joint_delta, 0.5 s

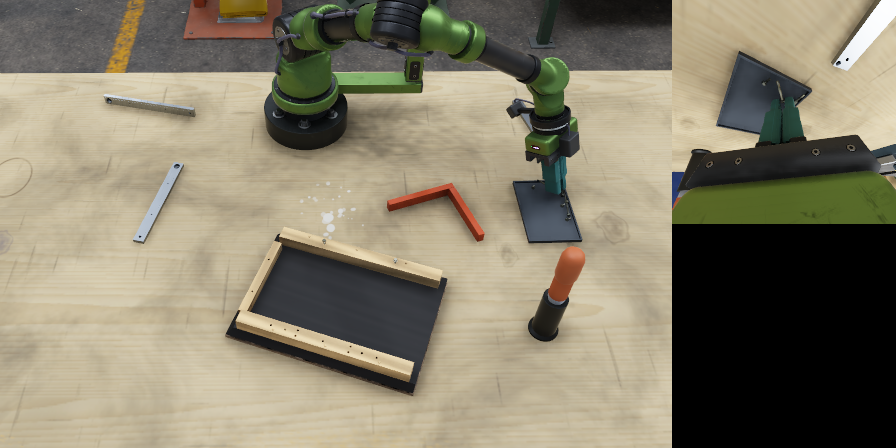R joints -31 54 56 99 -92 59 61, 207 468 29, 25 24 -94, -70 72 0, 6. Camera 1101 52 983, -64 1 -77, 1 100 0

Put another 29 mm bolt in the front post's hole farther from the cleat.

R424500440420521646765494
